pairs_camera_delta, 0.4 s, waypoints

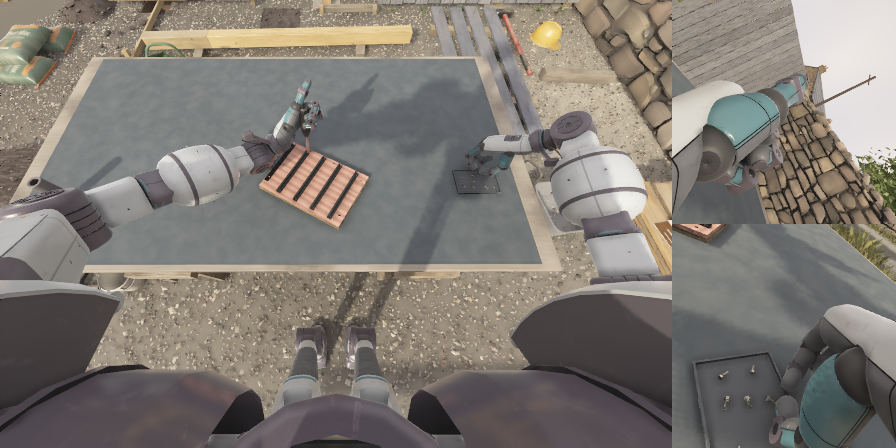R 490 -187 836, -13 48 87, -77 -60 22, 0, tips 24 44 133, 27 73 135, 9 55 93. L -23 -309 689, 96 5 -27, -13 95 -30, 0, tips 87 -116 98, 32 -50 87, 7 -44 75. Base. Head 0 68. Camera 725, 0 -38 -93

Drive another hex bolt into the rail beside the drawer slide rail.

R: position x=-6 y=+10 z=+11 rotation rx=+0.0 ry=+0.2 rz=+0.5 thumb thumb_x=+0 thumb_y=+0 thumb_z=+0 index index_x=+0 index_y=+0 index_z=+0 middle middle_x=+0 middle_y=+0 middle_z=+0 | L: position x=-2 y=+1 z=+4 rotation rx=-0.5 ry=+0.6 rz=-0.3 thumb thumb_x=-4 thumb_y=-2 thumb_z=+0 index index_x=+0 index_y=+0 index_z=-4 middle middle_x=+0 middle_y=-2 middle_z=-4 | base forward=+0 left=+0 turn_left=+0.0
